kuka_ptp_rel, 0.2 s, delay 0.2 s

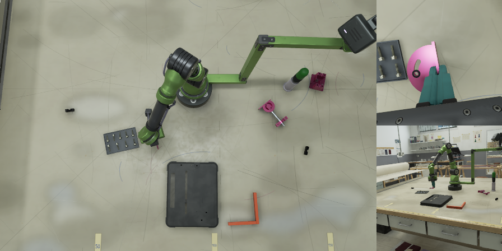R joints 28 11 -6 129 -21 55 -61, 221 -172 80, -16 -1 -99, -28 96 4, 4. Camera 417 -34 1364, -18 1 -98, 0 100 1

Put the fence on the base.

PTP_REL {A1 -4.71, A2 3.07, A3 3.54, A4 -4.29, A5 -3.52, A6 0.26, A7 -1.91}
GRIP(0.0)
